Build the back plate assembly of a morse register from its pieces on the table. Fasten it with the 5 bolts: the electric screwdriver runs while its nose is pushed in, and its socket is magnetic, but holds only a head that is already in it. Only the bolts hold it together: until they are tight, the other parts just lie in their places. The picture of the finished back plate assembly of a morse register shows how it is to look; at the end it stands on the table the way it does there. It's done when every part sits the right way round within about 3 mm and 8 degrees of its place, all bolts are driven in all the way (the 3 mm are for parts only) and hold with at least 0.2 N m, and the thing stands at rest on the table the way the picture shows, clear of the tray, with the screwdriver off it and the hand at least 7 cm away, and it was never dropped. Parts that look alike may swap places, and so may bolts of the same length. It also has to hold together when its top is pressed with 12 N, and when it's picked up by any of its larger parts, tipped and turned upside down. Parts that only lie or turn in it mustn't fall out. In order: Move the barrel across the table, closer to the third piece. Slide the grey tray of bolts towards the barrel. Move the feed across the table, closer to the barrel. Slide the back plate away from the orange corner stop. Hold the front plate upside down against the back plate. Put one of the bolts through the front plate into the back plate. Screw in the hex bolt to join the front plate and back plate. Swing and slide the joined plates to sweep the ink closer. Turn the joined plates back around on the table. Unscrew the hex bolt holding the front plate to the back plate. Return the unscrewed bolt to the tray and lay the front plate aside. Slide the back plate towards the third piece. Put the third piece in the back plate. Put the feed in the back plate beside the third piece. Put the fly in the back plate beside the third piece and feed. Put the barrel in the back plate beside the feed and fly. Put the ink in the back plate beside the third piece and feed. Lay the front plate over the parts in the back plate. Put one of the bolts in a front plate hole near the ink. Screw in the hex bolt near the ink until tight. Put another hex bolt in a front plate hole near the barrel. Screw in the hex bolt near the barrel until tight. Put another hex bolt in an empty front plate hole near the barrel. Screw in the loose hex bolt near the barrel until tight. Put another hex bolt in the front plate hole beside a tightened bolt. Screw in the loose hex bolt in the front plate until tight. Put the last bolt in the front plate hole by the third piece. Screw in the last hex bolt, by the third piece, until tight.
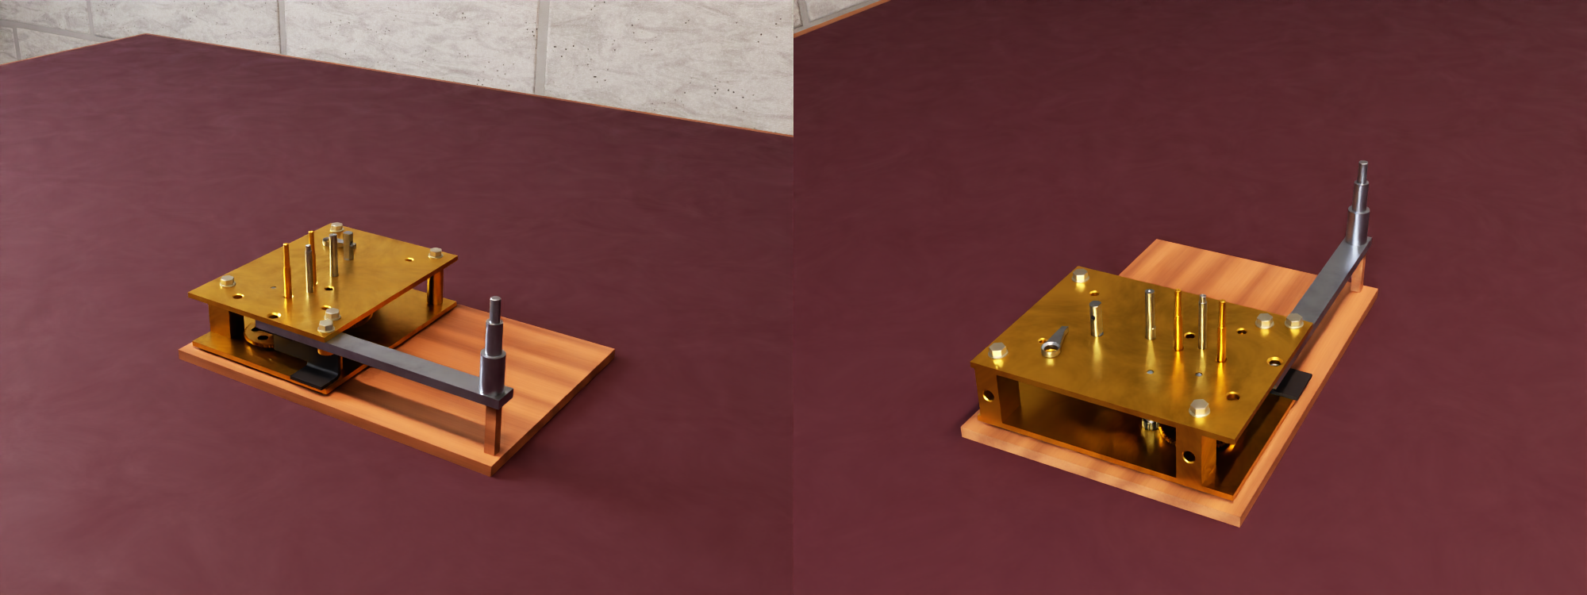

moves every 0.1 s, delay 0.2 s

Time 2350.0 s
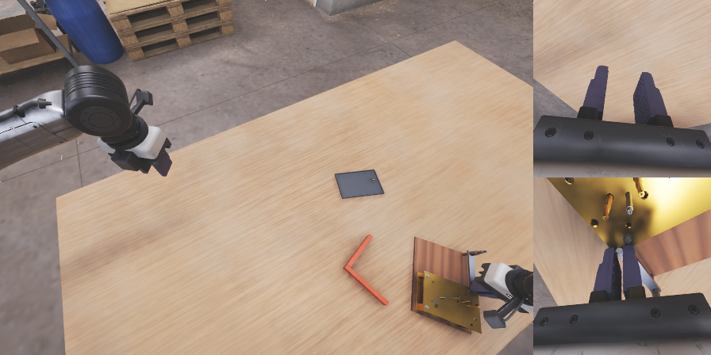C562 R636651251504600502427502568007e648547194 L437597308500600501599500485032e368561267 E502562

R500506500
R500509500
R500511500
R500513500
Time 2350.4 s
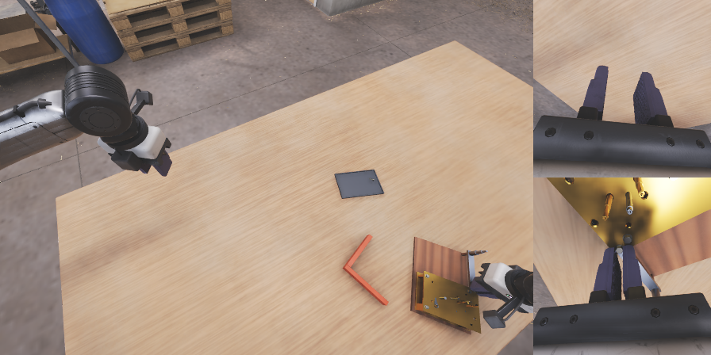C562 R636651251504600502427502568007e648547194 L437597308500600501599500485032e368561267 E502562

R500514500500502499500
R501514499501508499500
R501514498501515499500
R501514498501519498500
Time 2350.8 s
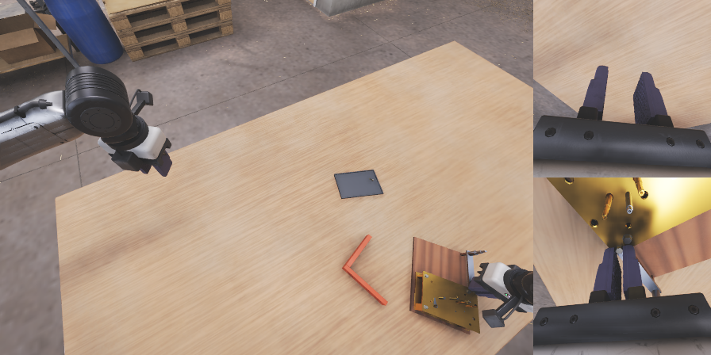C562 R636652251503600501427502568007e648548195 L437597308500600501599500485032e368561267 E502562

R501514497501520498500
R501515497501520498500
R500515497500519499500
R500515498500512499500
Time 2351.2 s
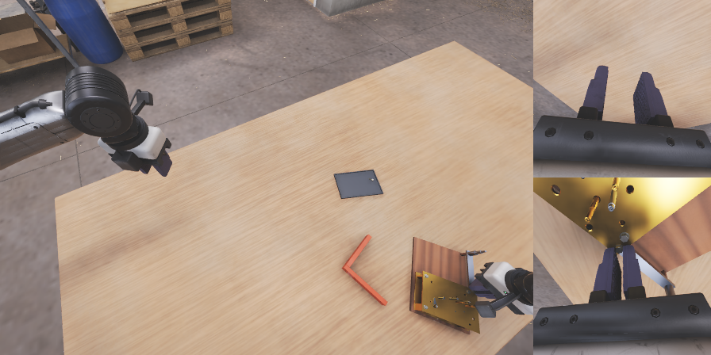C562 R636651250503600501445501583007e647548194 L437597308500600501599500485032e368561267 E502562

hold
hold
hold
Re502506507
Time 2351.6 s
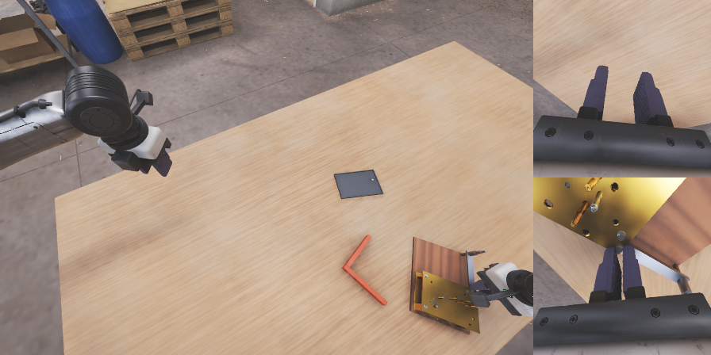C562 R637651250503600500460501592007e647548194 L437597308500600501599500485032e368561267 E502562

hold
hold
hold
hold
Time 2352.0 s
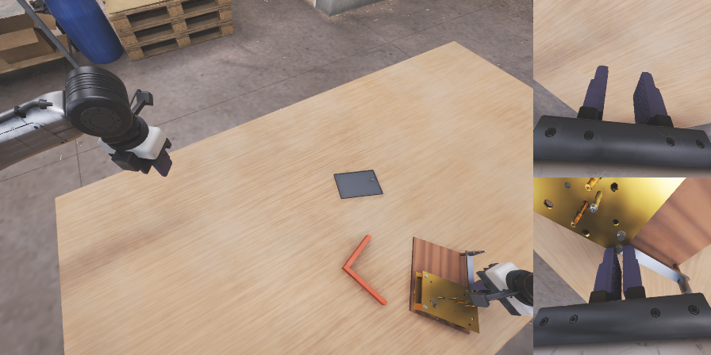C562 R637652250503600500460501592007e647547195 L437597308500600501599500485032e368561267 E502562

hold
hold
hold
hold
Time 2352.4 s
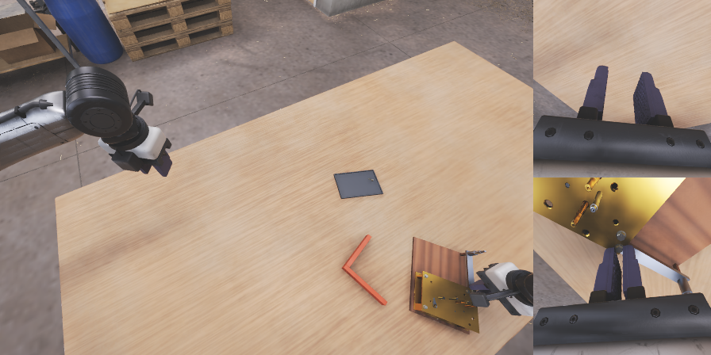C562 R637652250503600500460501592007e647547195 L437597308500600501599500485032e368561267 E502562

hold
hold
hold
hold
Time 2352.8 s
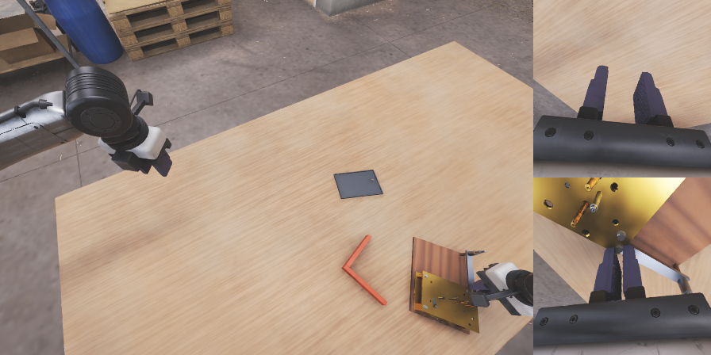C562 R637652250503600500460501592007e647547195 L437597308500600501599500485032e368561267 E502562

hold
hold
R499513499
R498510499
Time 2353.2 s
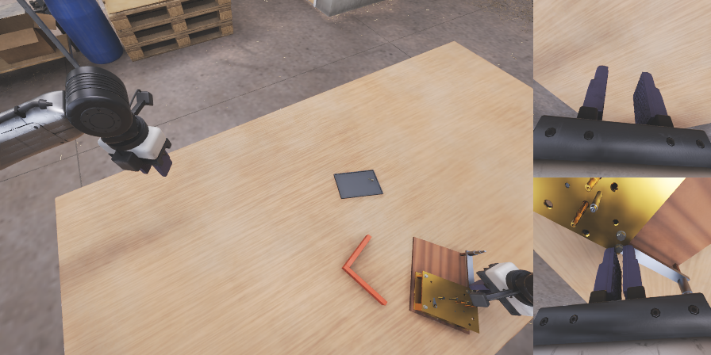C562 R637652250503600500460501592007e647547195 L437597308500600501599500485032e368561267 E502562

R498507499
R498504499501500498514
R498502499500500498505
R498500500500500499500
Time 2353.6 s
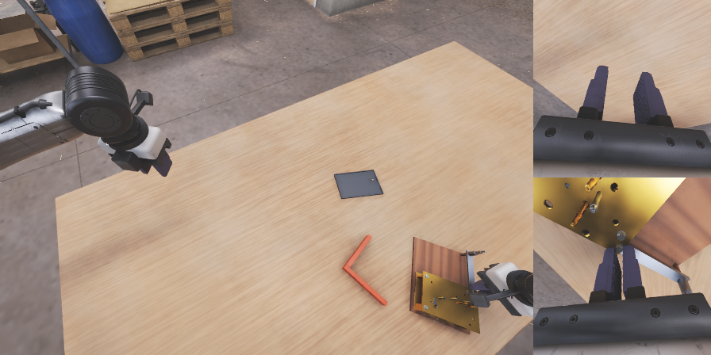C562 R637652250503600500460501592007e647547195 L437597308500600501599500485032e368561267 E502562

R499499500
R501497500
R501497500
hold
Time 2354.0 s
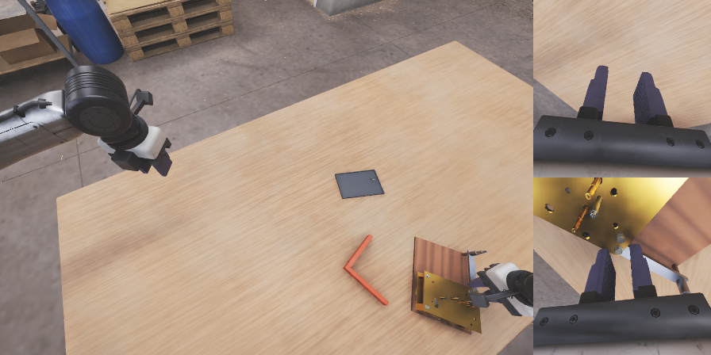C562 R637651250504600500460502592017e648546195 L437597308500600501599500485032e368561267 E502562

hold
hold
hold
hold
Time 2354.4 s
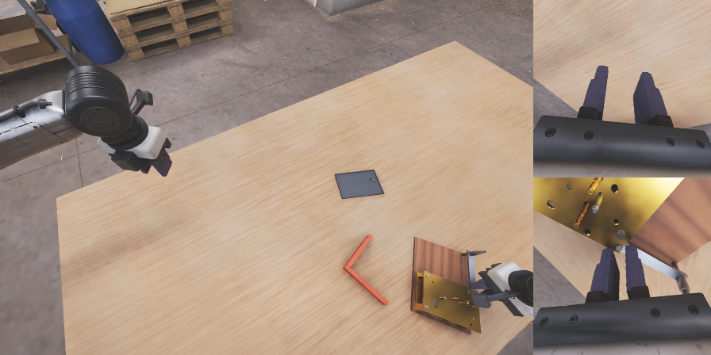C562 R637650250505600500460502592012e647546194 L437597308500600501599500485032e368561267 E502562

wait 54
R500501500
R499501499500498500500
R499502499500497500500
R499502500500496500500
R499502500
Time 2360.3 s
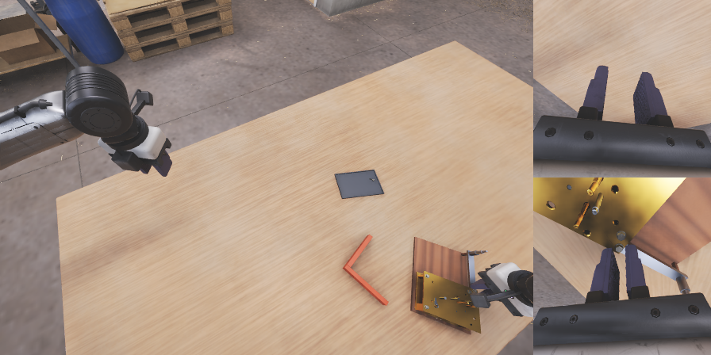C562 R637651250505600500459502591012e647546195 L437597308500600501599500485032e368561267 E502562

hold
R499500500
hold
hold
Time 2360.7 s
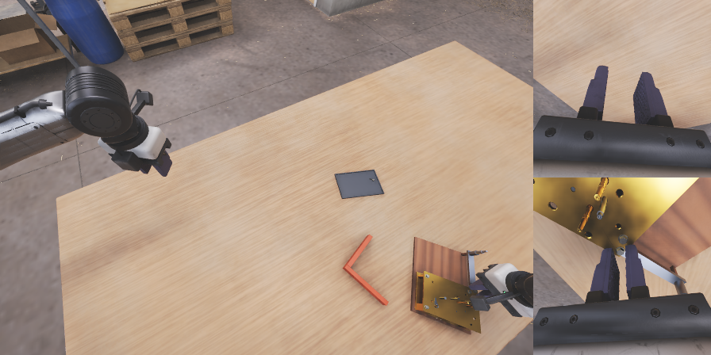C562 R636652250505600500456502590012e648546195 L437597308500600501599500485032e368561267 E502562

hold
hold
R500500500499500500488
hold
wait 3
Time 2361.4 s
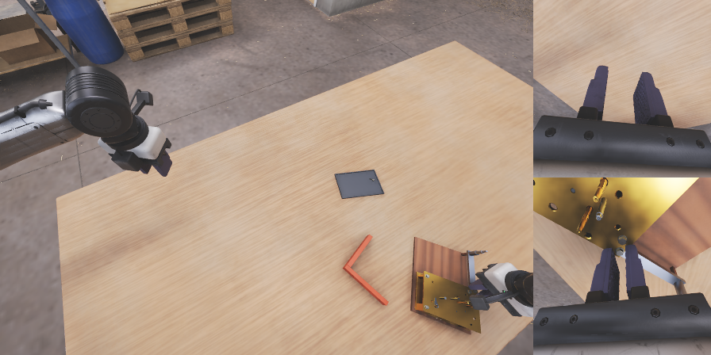C562 R636652250505600500456502590011e648547195 L437597308500600501599500485032e368561267 E502562

hold
hold
hold
hold
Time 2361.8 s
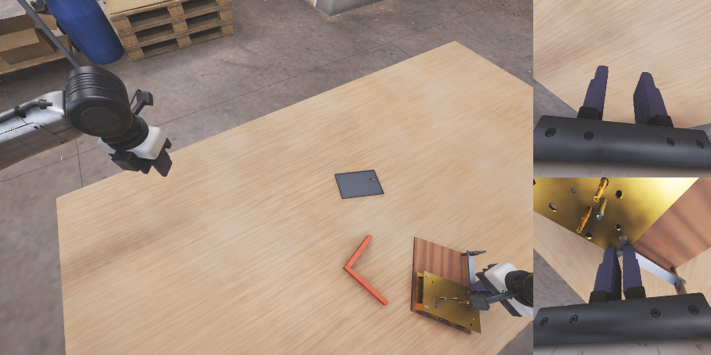C562 R636652250505600500456502590007e648547195 L437597308500600501599500485032e368561267 E502562

hold
hold
hold
hold
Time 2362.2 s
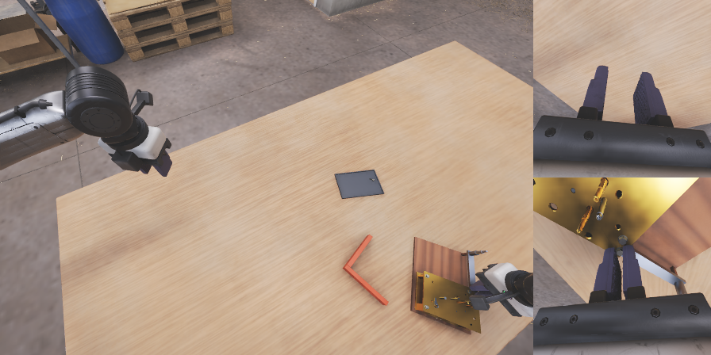C562 R636652250505600500456502590007e648547195 L437597308500600501599500485032e368561267 E502562

hold
hold
hold
hold
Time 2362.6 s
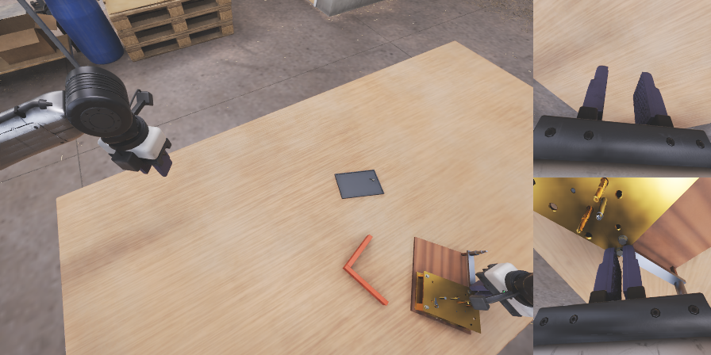C562 R636652250505600500456502590007e648547195 L437597308500600501599500485032e368561267 E502562

hold
hold
hold
R500503500
R500506500
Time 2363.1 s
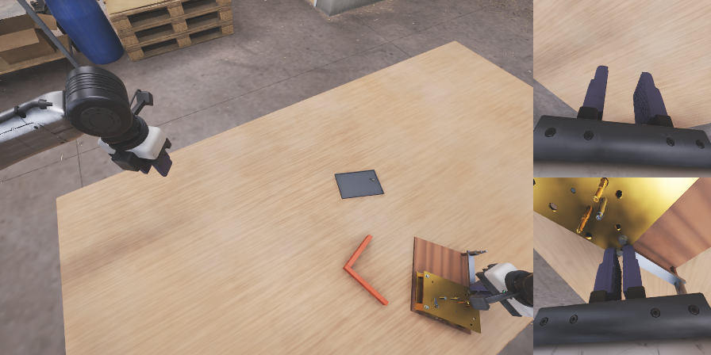C562 R636652250505600500456502590007e648547195 L437597308500600501599500485032e368561267 E502562

R500509500
R500511500
R500513500
R500514500
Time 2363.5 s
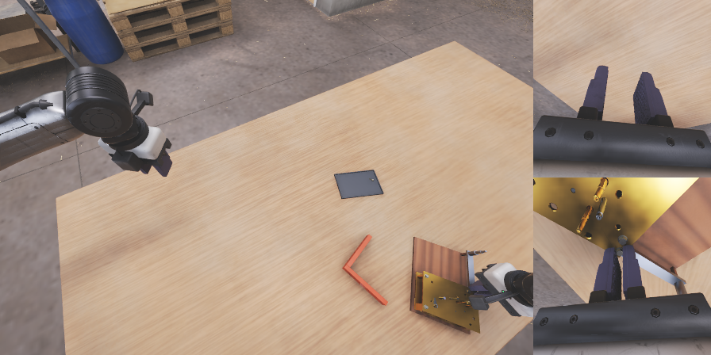C562 R636652250504600499456502590007e648547195 L437597308500600501599500485032e368561267 E502562

R500515500501500499500
hold
R500515499501505499500
R499514498500511499500
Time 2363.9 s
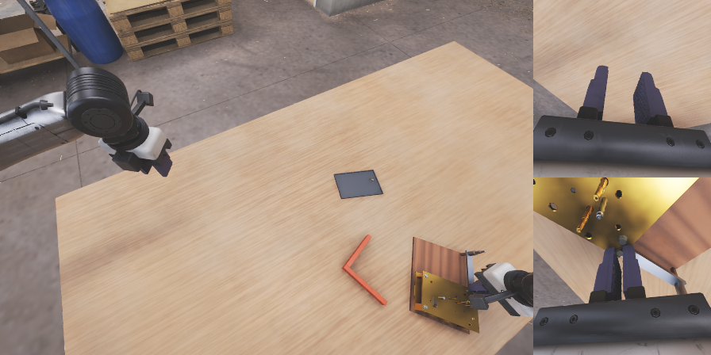C562 R636652250503600499456502590007e647547195 L437598308500600501599500485032e368561267 E502562

R499515498500515498500
R499515498500515498500
R498515498500516499500
R498515498500517499500
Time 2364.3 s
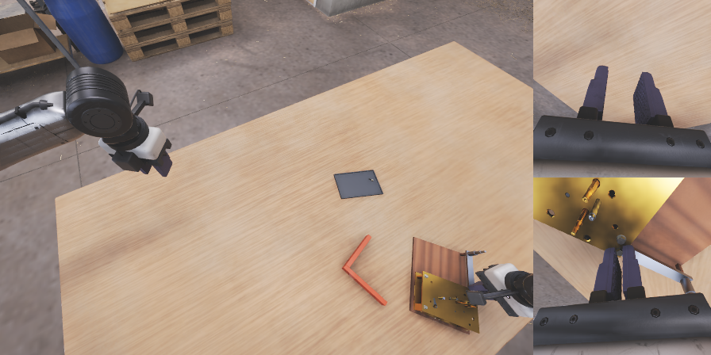C562 R636652249503600499467502594006e647547195 L437597308500600501599500485032e367561267 E502562

R498516498500518499500
R498516498500518499500
R497516498500518499500
R497516498500518498500
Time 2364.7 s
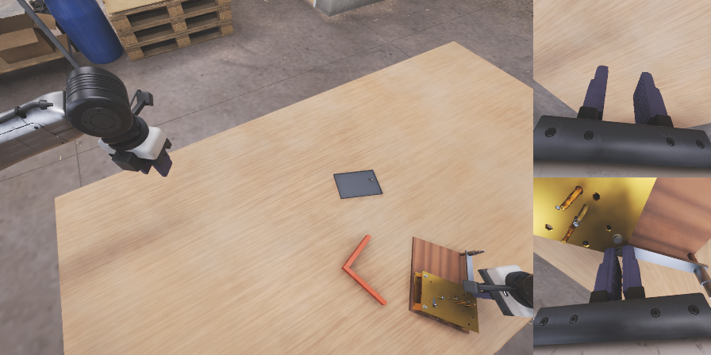C562 R636652249503600498489502599006e647547195 L437597308500600501599500485032e367561267 E502562

R497515498500518498500
R497515499500517499500
R497515500500511499500
R497515500500505499500
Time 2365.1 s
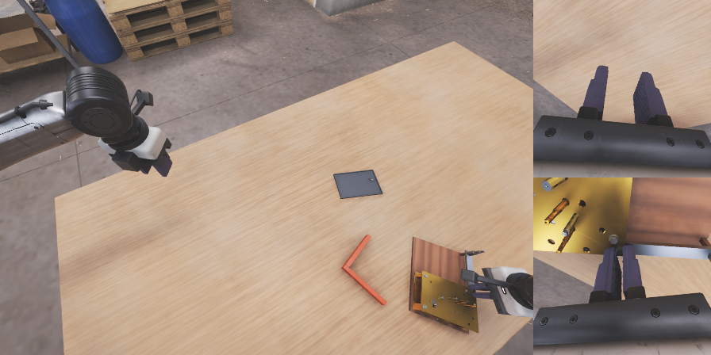C562 R637652248503600498514502599007e647547194 L437597308500600501599500485032e367561267 E502562

hold
hold
Re502506512
hold
